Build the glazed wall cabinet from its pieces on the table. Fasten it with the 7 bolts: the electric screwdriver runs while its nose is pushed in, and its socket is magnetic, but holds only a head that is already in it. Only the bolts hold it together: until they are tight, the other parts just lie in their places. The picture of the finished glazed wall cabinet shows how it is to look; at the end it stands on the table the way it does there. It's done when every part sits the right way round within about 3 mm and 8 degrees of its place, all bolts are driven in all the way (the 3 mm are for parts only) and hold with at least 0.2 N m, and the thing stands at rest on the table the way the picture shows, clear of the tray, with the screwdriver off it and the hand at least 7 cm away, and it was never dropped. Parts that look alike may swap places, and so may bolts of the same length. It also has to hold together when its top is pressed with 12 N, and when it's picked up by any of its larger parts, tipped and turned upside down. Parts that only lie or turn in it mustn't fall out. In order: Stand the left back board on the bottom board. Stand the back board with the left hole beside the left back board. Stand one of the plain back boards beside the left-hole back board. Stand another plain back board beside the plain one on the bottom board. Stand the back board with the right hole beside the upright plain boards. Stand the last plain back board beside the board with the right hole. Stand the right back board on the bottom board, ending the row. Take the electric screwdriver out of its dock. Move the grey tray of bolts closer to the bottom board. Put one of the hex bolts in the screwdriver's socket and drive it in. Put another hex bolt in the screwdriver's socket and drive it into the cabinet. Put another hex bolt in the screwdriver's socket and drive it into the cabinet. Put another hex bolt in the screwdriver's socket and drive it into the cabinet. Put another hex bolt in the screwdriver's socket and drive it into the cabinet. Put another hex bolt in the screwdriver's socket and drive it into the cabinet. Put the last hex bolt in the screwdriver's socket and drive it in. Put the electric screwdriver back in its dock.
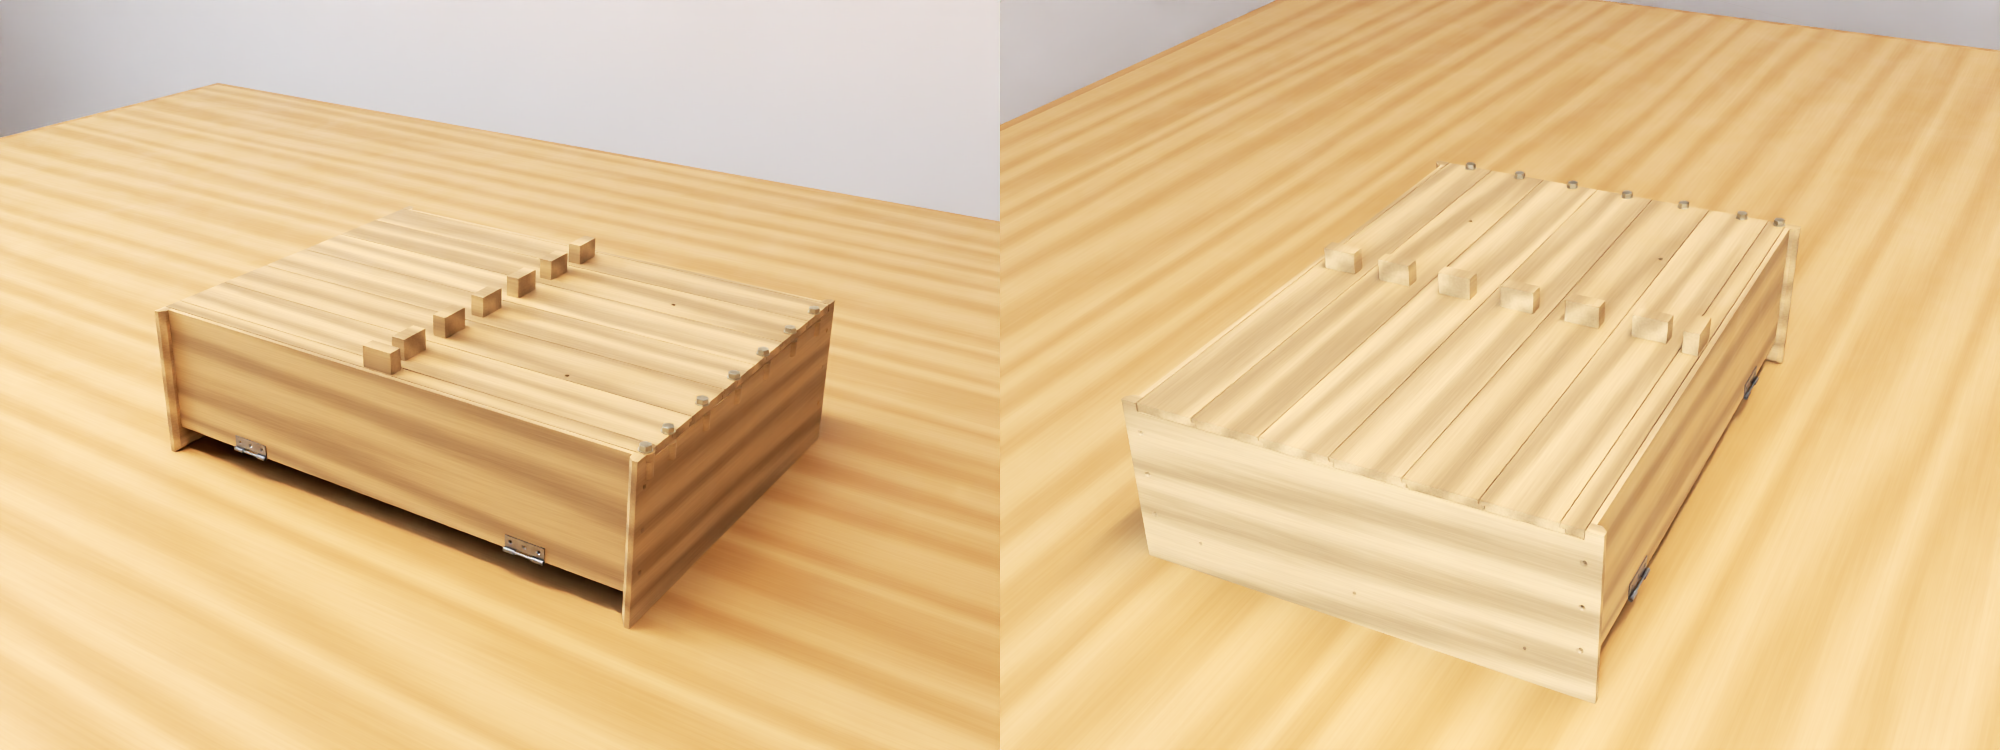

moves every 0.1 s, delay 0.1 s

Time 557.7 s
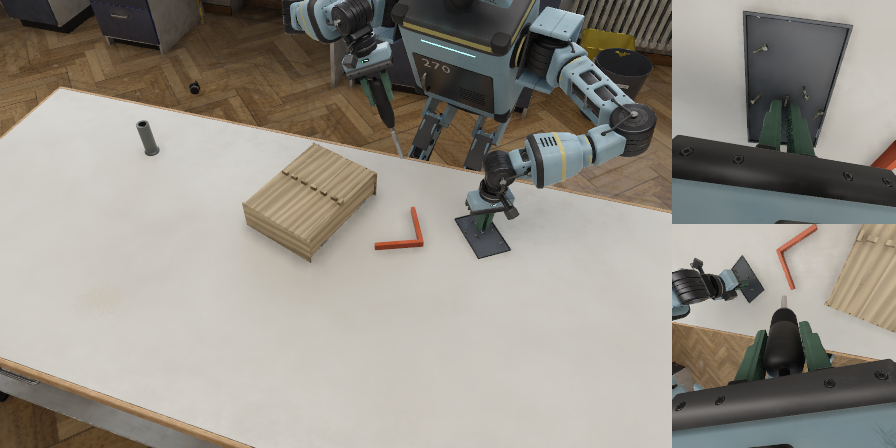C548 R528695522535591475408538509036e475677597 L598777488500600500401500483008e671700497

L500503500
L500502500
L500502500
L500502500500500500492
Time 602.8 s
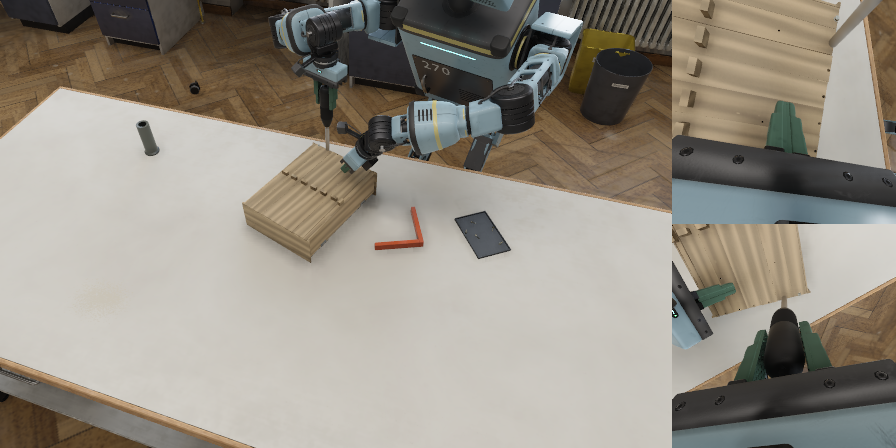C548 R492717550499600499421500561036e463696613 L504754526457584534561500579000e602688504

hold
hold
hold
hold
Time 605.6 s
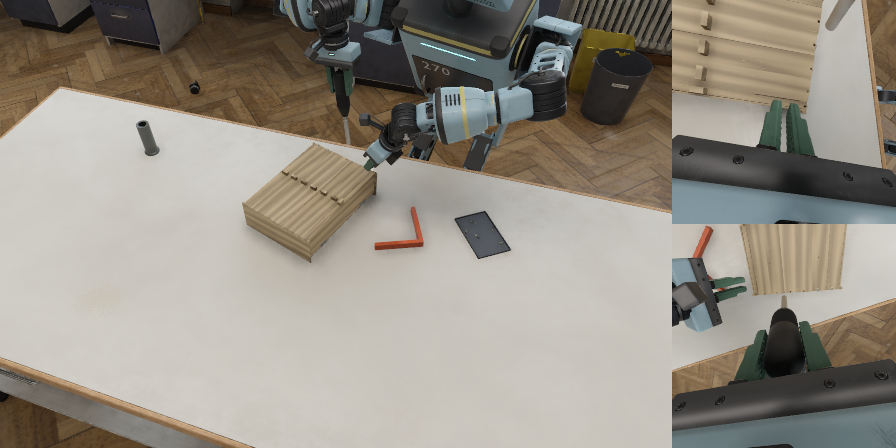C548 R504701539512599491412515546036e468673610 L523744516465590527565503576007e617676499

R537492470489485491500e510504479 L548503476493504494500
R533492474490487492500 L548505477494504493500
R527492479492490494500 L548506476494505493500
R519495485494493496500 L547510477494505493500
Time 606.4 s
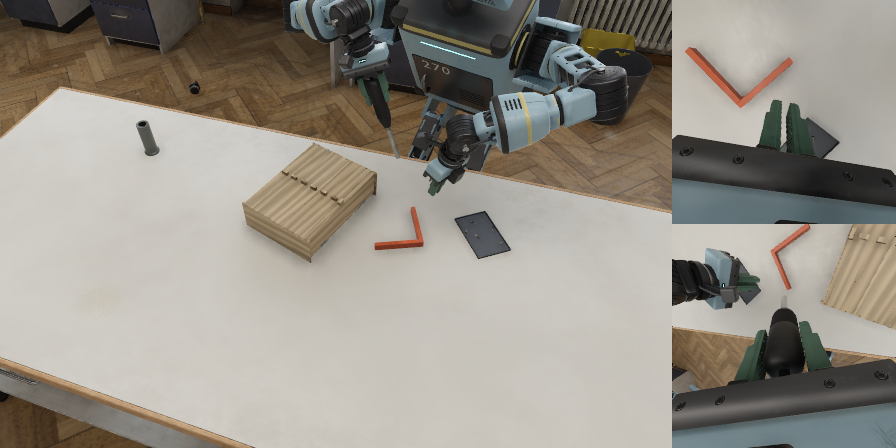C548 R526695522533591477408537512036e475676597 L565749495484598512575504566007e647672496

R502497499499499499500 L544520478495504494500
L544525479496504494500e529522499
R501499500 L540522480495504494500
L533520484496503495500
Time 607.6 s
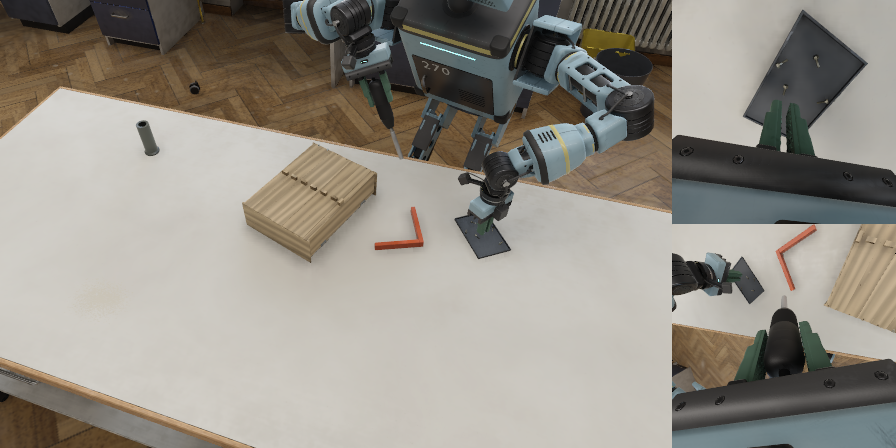C548 R527695521535591476408538510036e475676597 L596770480501600500581499559007e665686495

Le502503500
hold
hold
hold
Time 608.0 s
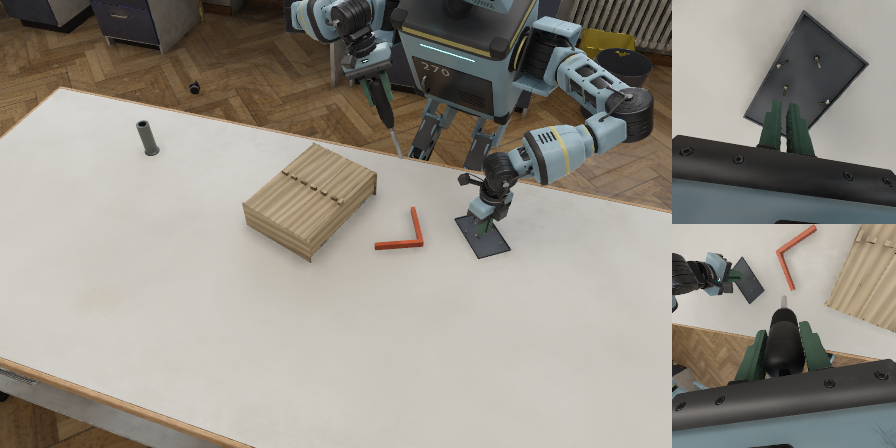C548 R527695521535591476408538510036e476677597 L596771480501600500581499559007e666688495

hold
hold
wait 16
L500502500
L500508501
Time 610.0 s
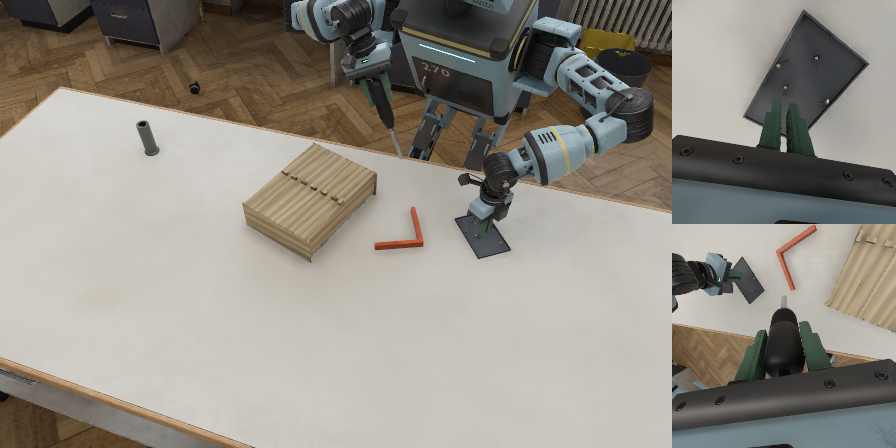C548 R527695521535591476408538510036e476677597 L596770480501600500581499559007e666688495

L500514501
L499515500500499500500
L499513500
L499510501
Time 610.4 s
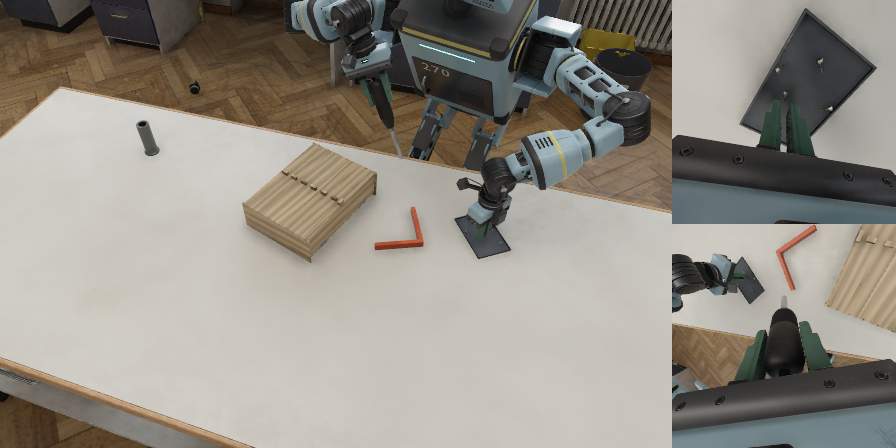C548 R527695521535591476408538510036e476677597 L596775480501600500581499559007e665690495

L499507501
L500504501
L500502500
L500501500
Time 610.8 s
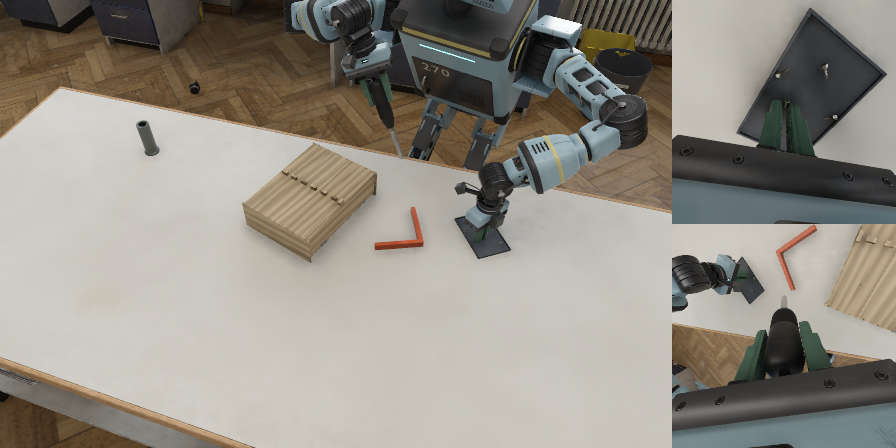C548 R527695521535591476408538510036e476677597 L595779480501600500581499559007e664692494

L500501500500500500492
hold
hold
hold
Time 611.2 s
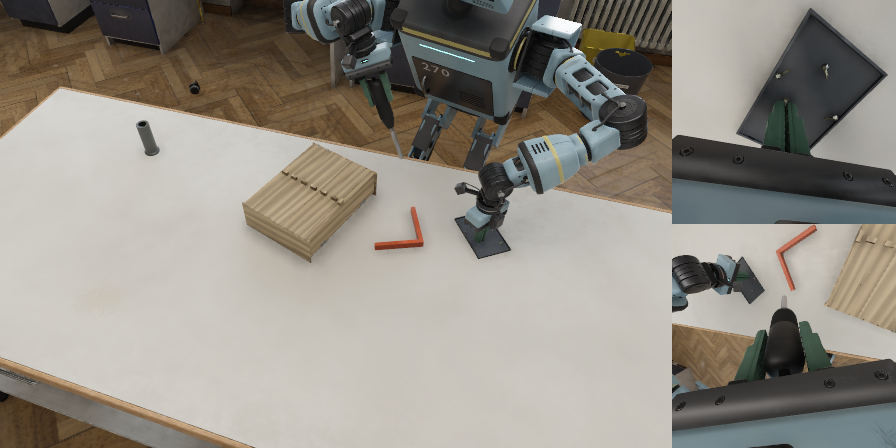C548 R527695521535591476408538510036e476677597 L595779480501600500581499559002e664692494

hold
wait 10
L501499500
L501493500
L497485501501499502500
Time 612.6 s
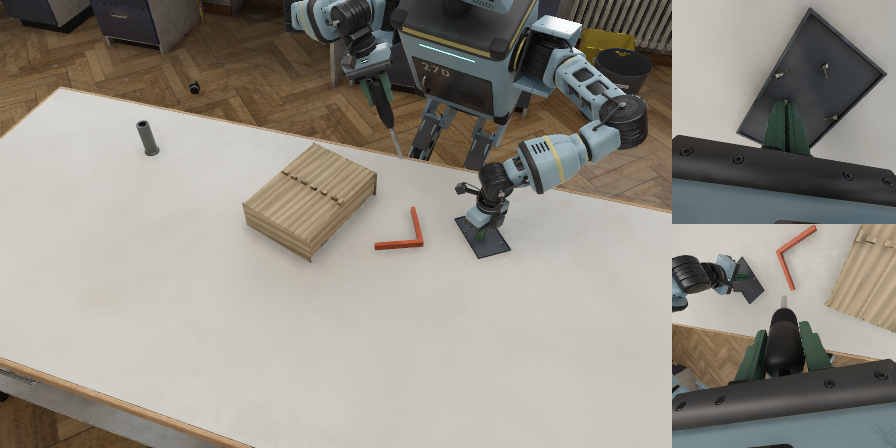C548 R527695521535591476408538510036e476677597 L596778480501600500581499559001e664692494

L489478506503498505500
L481475511506496509500e504493502
L470476518511493515500
R500499500 L462478522515492519500
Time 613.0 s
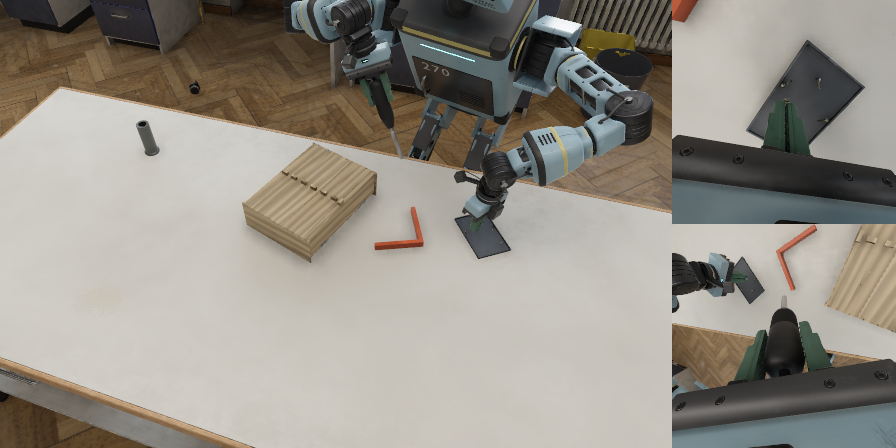C548 R527695521535591476408538510036e476676597 L589769484490599507577503563001e666689495

L459481523517492520500
L458480523517492520500e499508499
L459479524518492519500
L460479524518492518500
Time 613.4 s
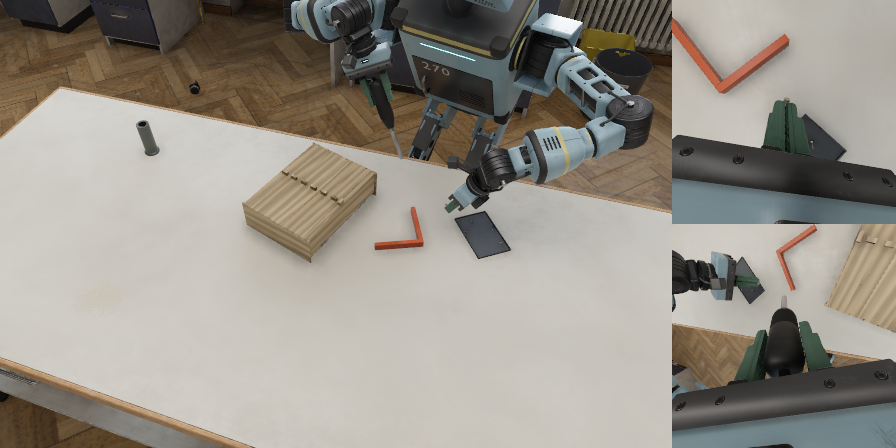C548 R528695521535591476408538510036e476676597 L571760494461588527567507574001e666692495

L463480521517493516500
R501502499 L467481517515495515500
R503508498 L474485514512496512500
R505513496 L481490511509497509500
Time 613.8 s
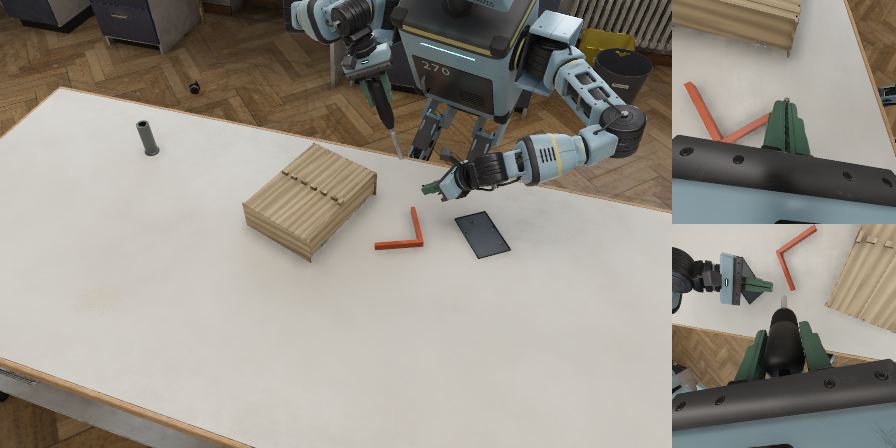C548 R528696521535591476408538510036e476676597 L556751502440568542559503581001e664698494

R506515495499500499500 L487493508507498506500e496505499
R505515496 L491495506505499504500
R504513496 L495496504503499503500
R504510497 L497497502502499502500
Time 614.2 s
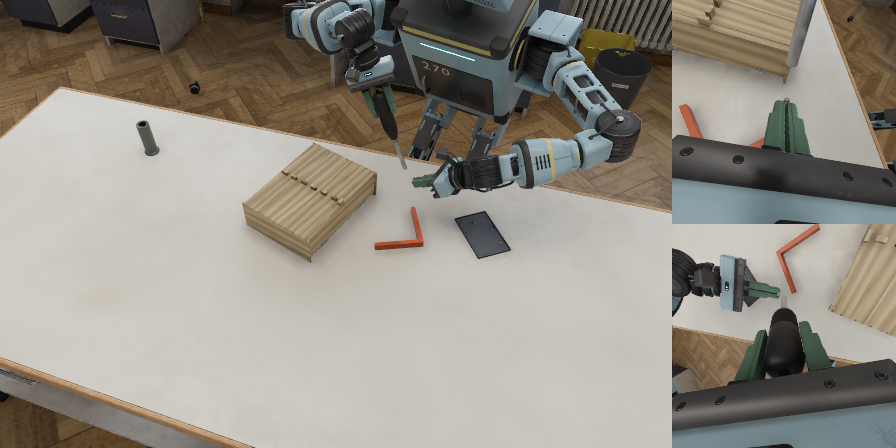C548 R530703519535590475408538510036e475680595 L551748506433559546557500582001e662701494

R504507497 L499499502
R503504498 L499500502501500501500
R501502499 L499500501
R500502500
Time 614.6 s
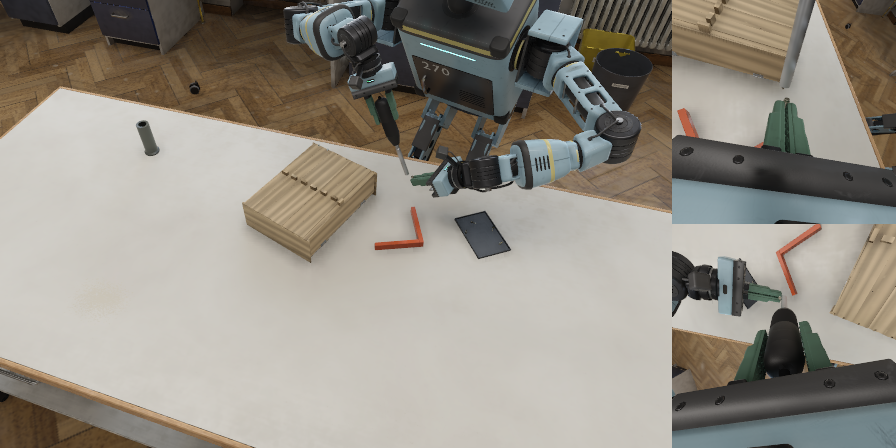C548 R531706517535590475408538510036e476682594 L550748506432556546556500583001e662702494

R501501500
hold
hold
hold
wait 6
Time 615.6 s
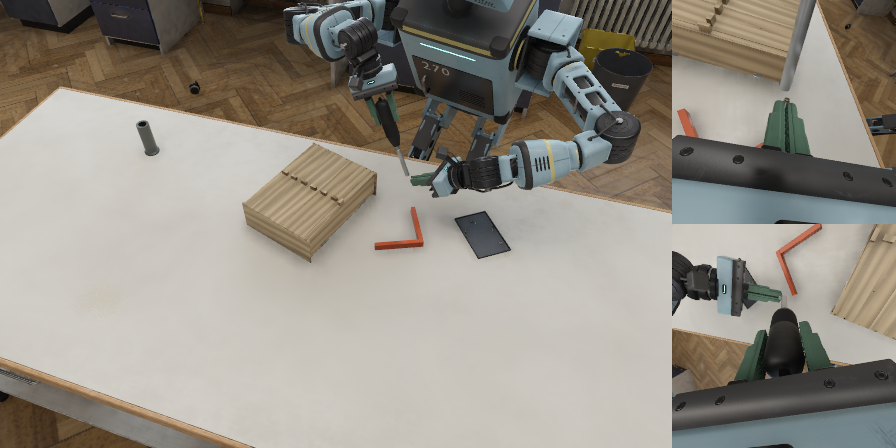C548 R532707517535590475408538510036e476682594 L550748506432556546556500583001e662702494

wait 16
R501499500499498501500
R502499500497494502500
R503499500495488503500
R504499500494483504500
R505499499493480505500
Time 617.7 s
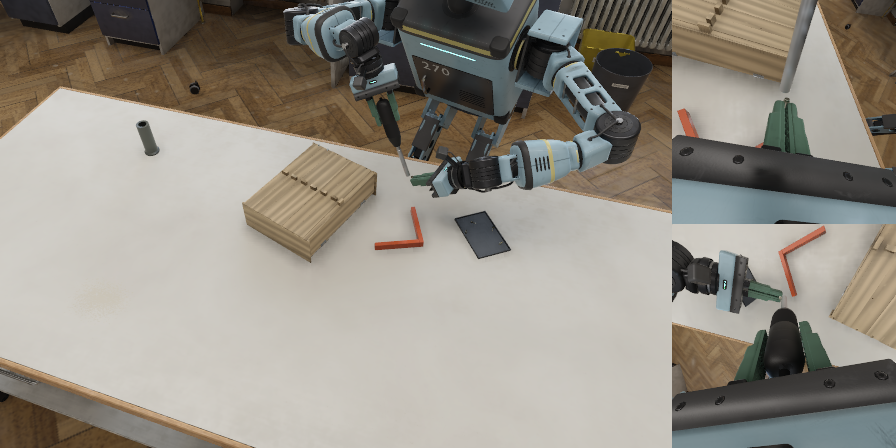C548 R532707517535590475407536499036e476683594 L550748506432556546556500583001e662702494

R506499499492480505500
R505499499494485504500
R502498500497493502500 L500499500
hold
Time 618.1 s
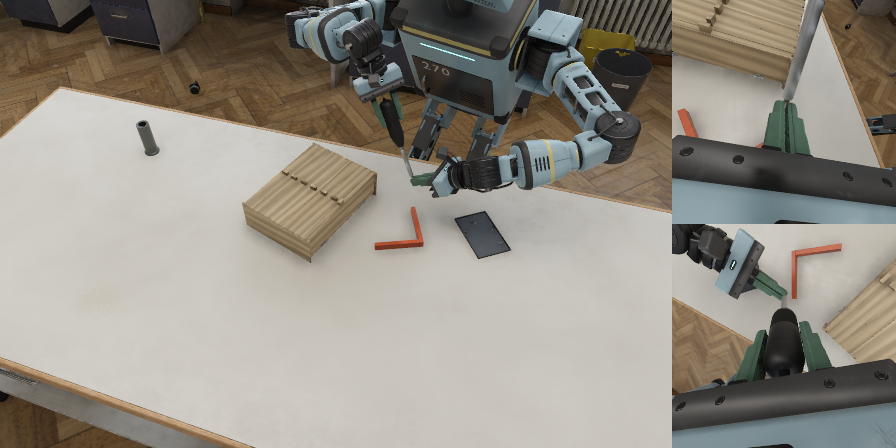C548 R535707517535590475409528470036e477684592 L550748506432556546556500583001e662702494

hold
hold
R500500500
R500501500
R501501500
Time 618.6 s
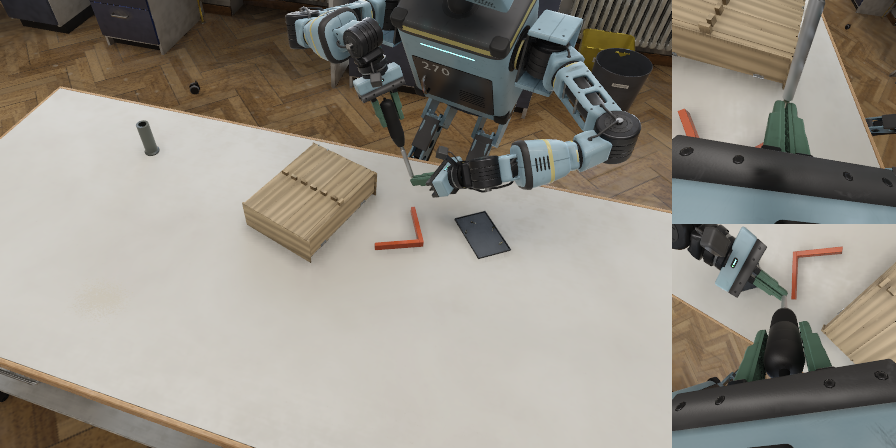C548 R535707517535590475409527469036e477684592 L550748506432556546556500583001e662702494

R501501500
R501501500501502499500
R501501500504510497500e500496501
R501500500507518495500
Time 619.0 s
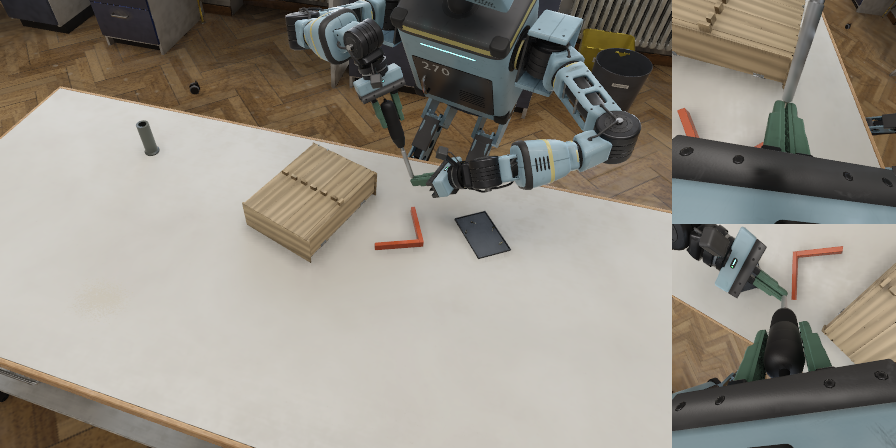C548 R535707517535590475409527470036e477685592 L550748506432557546556500583001e662702494

R501500500509523494500
R500501500510525493500
R500501500510525493500
R500501500509525493500e500495502
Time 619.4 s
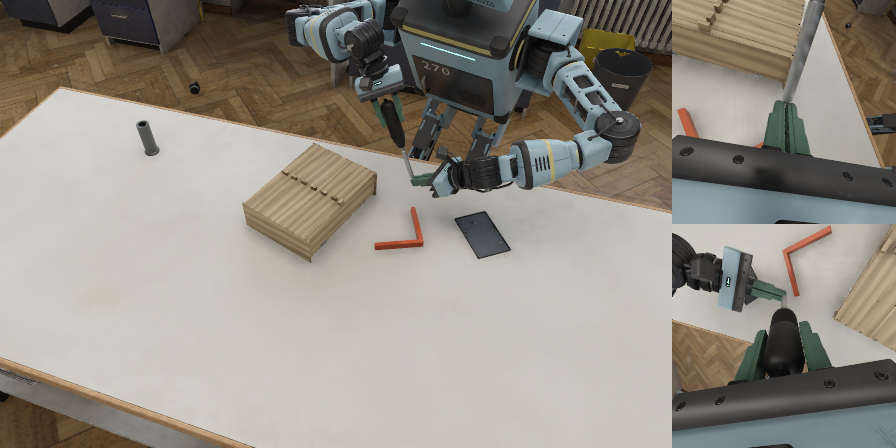C548 R535707517535590475407537504036e477683592 L550748506432557546556500583001e662702494

R501501500505515496500 Le500501499
R501500500500499500500
R500498500500500500500
R500502500505512496500
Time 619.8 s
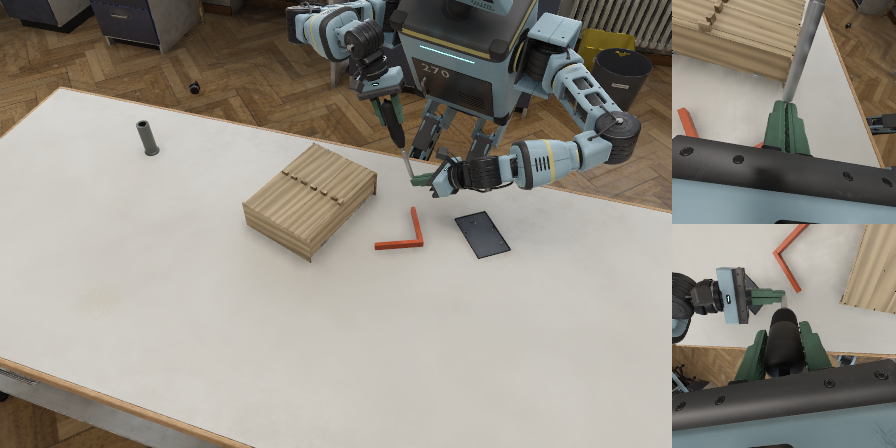C548 R535707517534591475412540526036e477681593 L550748506432557546556500583001e662702494

R500501500508522494500
R500500500509524494500
R501500500510525494500
R500500500510525493500e501493501
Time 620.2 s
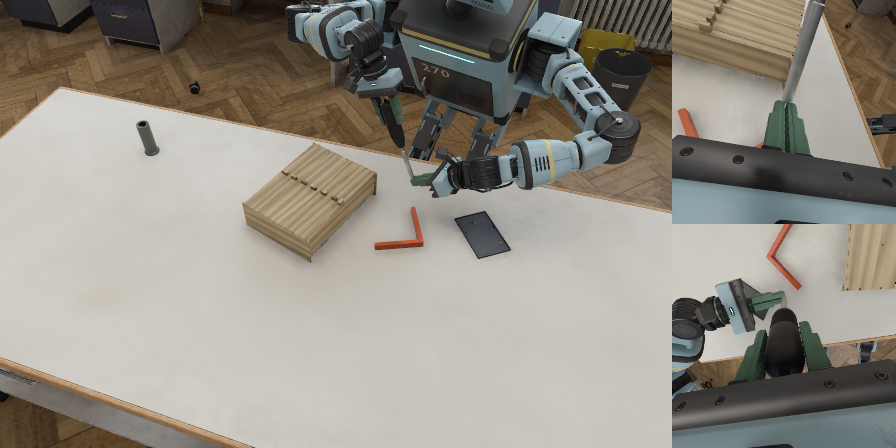C548 R535707517534591475426542552036e477681593 L550748506432557546556500583001e662702494

R500500500509525494500
R500500501509524494500
R500500501506514496500
R500499500500498500500
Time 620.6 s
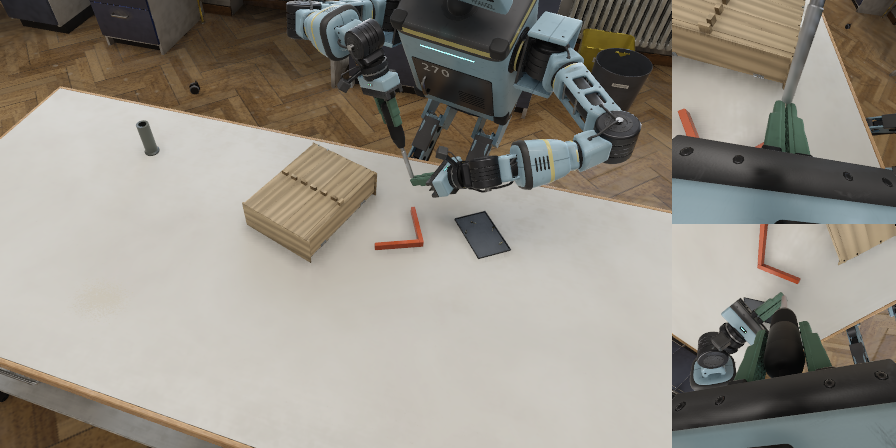C548 R535708517534591475455539581036e477678594 L550748506432557546556500583001e662702494

R500499500496489503500
R501500500495487504500
R500499500496490503500
R500499500498494501500
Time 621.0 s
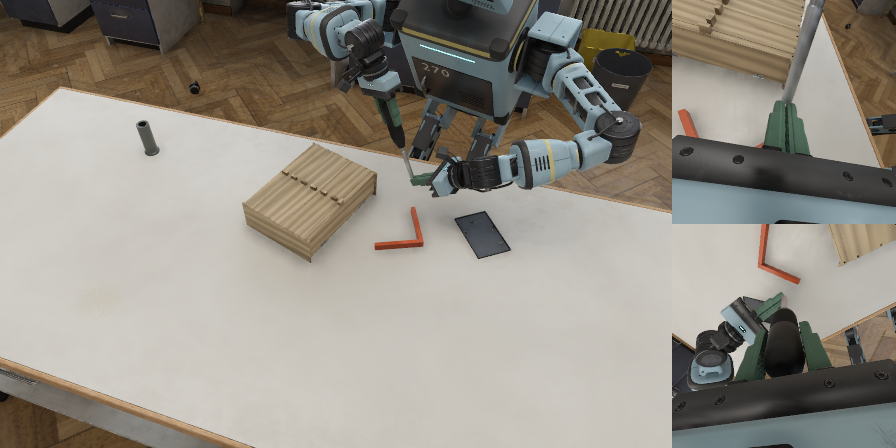C548 R535708517534591475447540575036e477679593 L550748506432557546556500583001e662702494

hold
R500498501
hold
hold
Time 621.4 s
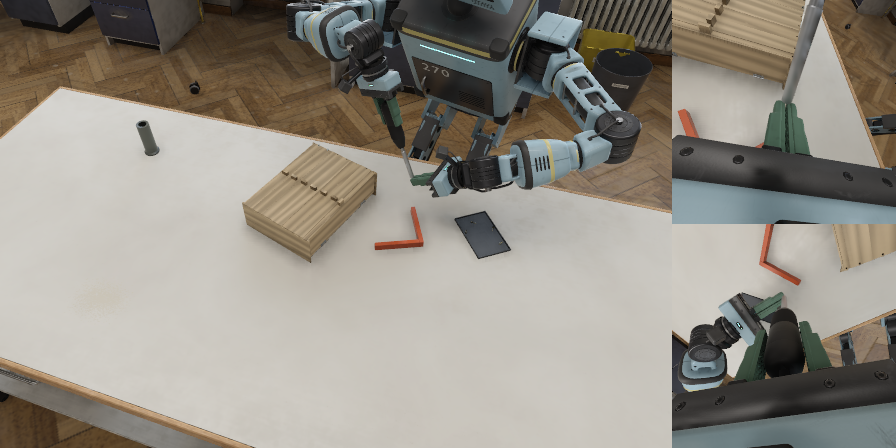C548 R535708516534591475443541571036e477679593 L550748506432556546556500583001e662702494

hold
hold
hold
hold
hold
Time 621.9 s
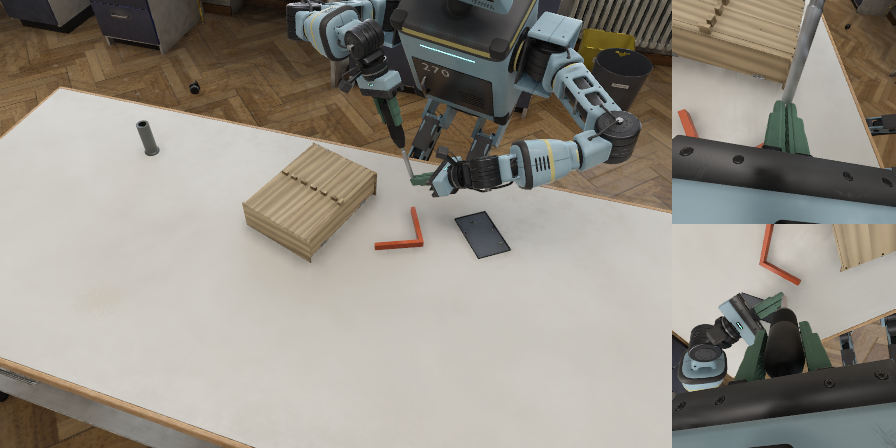C548 R535707517534591475443541571036e477679593 L550747506432556546556500583001e662702494

hold
hold
hold
hold
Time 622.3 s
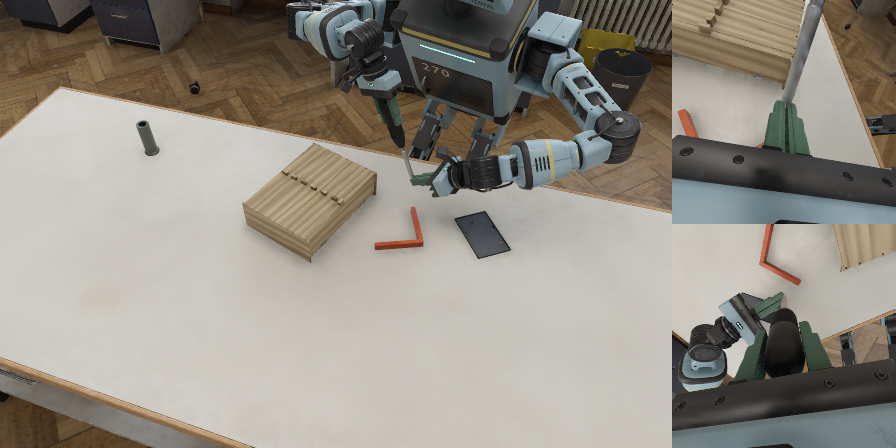C548 R535707517534591475443541571036e477679593 L550748506432556546556500583001e662702494

hold
hold
hold
hold
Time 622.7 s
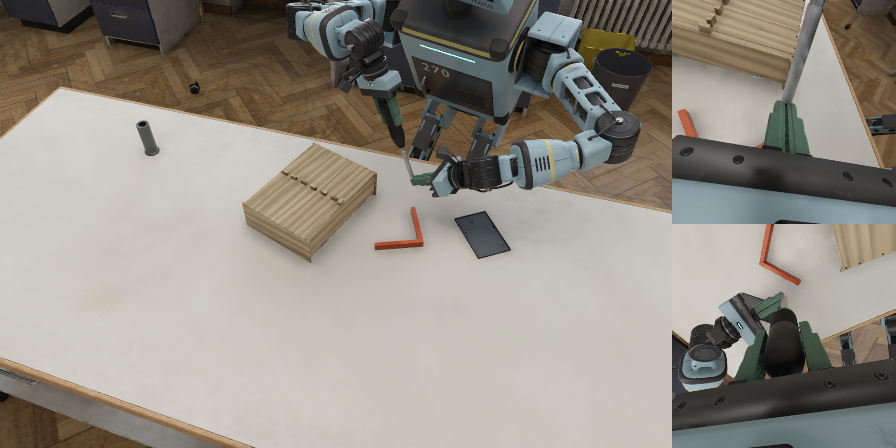C548 R535707517534591475443541571036e477679593 L550748506432556546556500583001e662702494

hold
hold
hold
hold
R500498501
R500497501
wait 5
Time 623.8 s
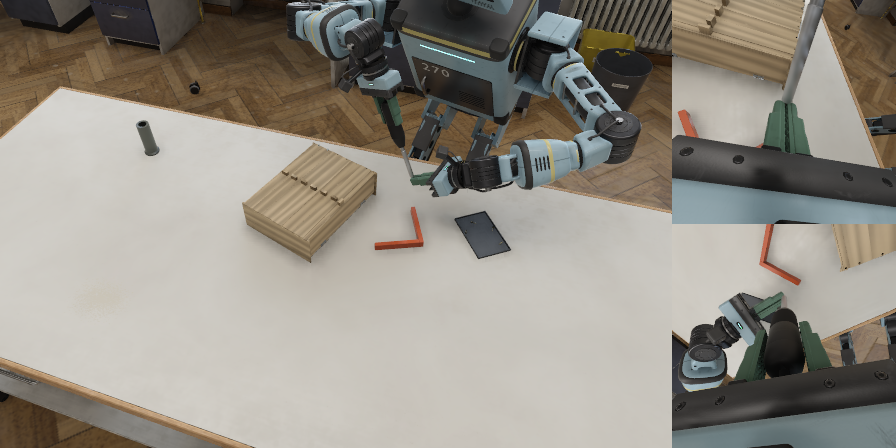C548 R535707517534591475443541571036e477679593 L550747506432556547556500583001e662702494

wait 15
L500501500500500500514
L500501500500500500507
hold
hold
R499497500 L502499499
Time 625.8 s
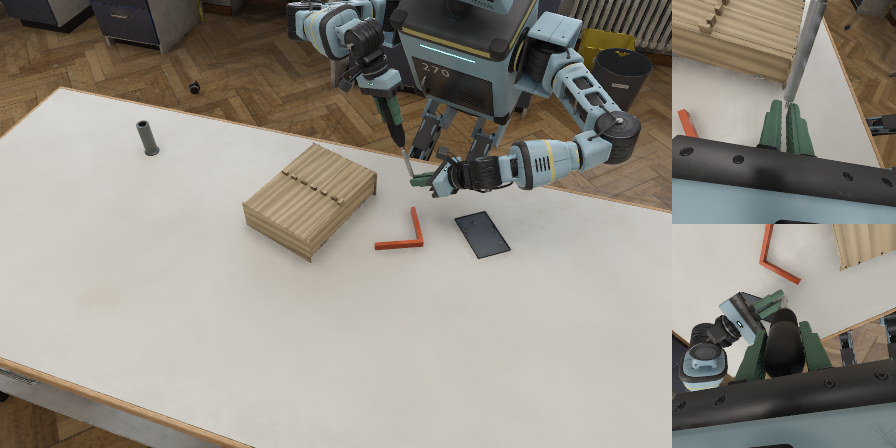C548 R535707517534591476443541571036e477679593 L550748506431556547556500583007e662702494

R497491502 L506495496
R492487507500499502500 L506492495499500498500
R480488516502497506500e495487512 L498491498496501494500
R468492525504495510500 L484494503492501490503
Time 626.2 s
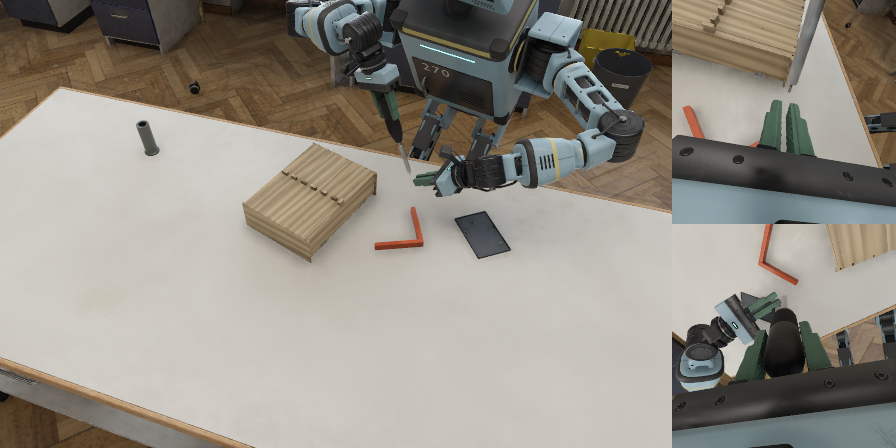C548 R532703519532592477441539571036e477678594 L552745505433558546556500583007e664701494

R461498532506493513500 L469499509490501486503
R458503534508492515500 L459505514489502484497
R457504533508492515500e490493519 L455507515488502484500e431469504
R460504530508493514500 L455506515488501485495
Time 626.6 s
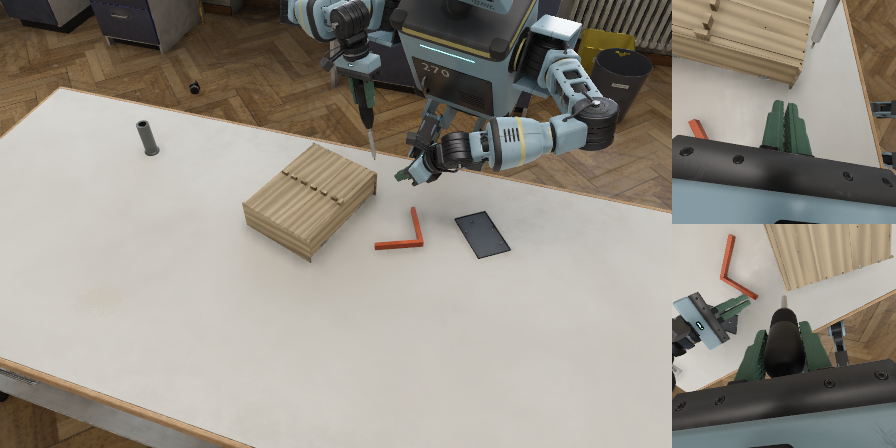C548 R515703533514598489428518567036e473674602 L537746509449577537559500581003e645691492

R468504525507494511500 L457505515489501485500
R477506518505496508500 L461506514490502486500
R487509509503498505500 L469507511491502489500
R495511503 L479509508494501492500e462495518
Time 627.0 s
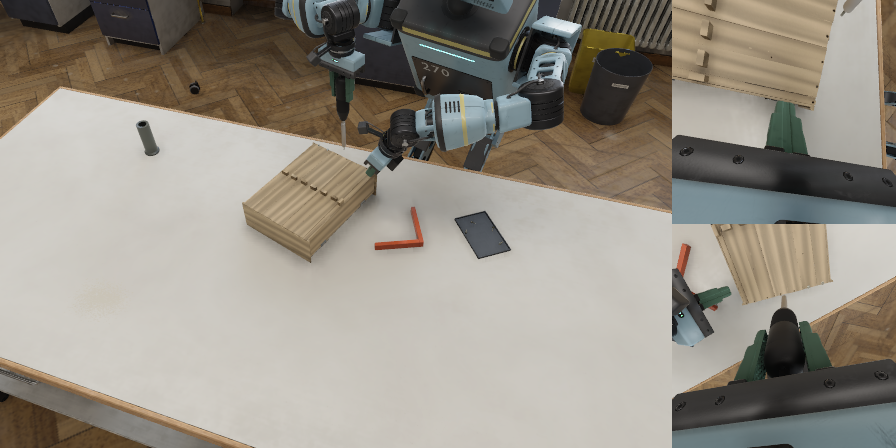C548 R502706542500600498421501562036e469673609 L519748515468591525561500580000e615682499

R500509500 L490511504497500496500
R500506500 L497512501
R500504500 L501511500
R500501500 L500505500
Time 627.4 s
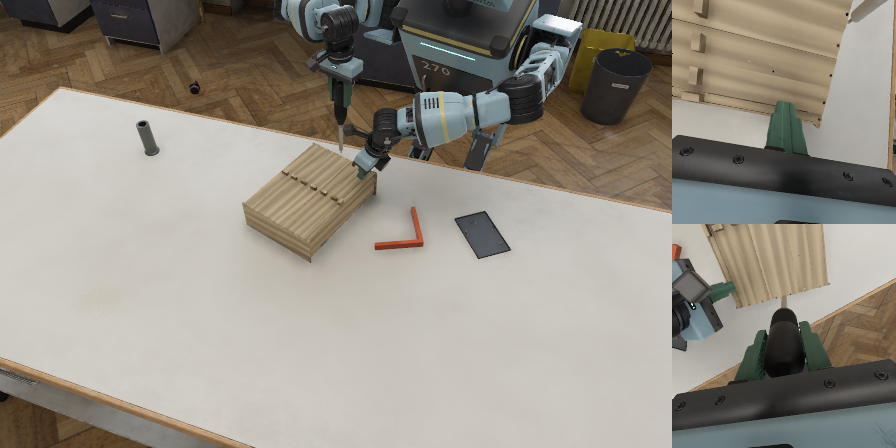C548 R502710542499600499421500562036e468674610 L515753517473594521561499579000e605682504

R500500500 L500503500
R500500500 L500502501
hold
hold
